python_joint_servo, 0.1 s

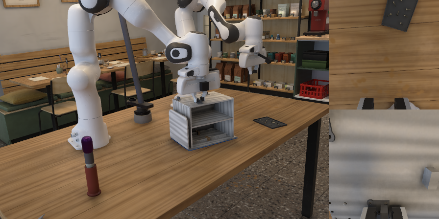R joints 44 3 -6 134 0 43 -124, 460 -46 972, 0 0 -100, 32 95 0, 18. L joints 28 -29 -41 155 -25 51 -177, 431 439 1008, 0 0 -100, -7 -100 0, 24. Camera 1325 -1063 1343, -70 65 -30, 69 72 -6
right.servo_j([0.764, 0.052, -0.099, 2.343, 0.007, 0.745, -2.163])
right.gripper.move(0.018)
left.servo_j([0.486, -0.513, -0.722, 2.705, -0.436, 0.883, -3.089])
left.gripper.move(0.024)

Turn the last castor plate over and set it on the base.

right.servo_j([0.764, 0.045, -0.099, 2.341, 0.006, 0.754, -2.162])
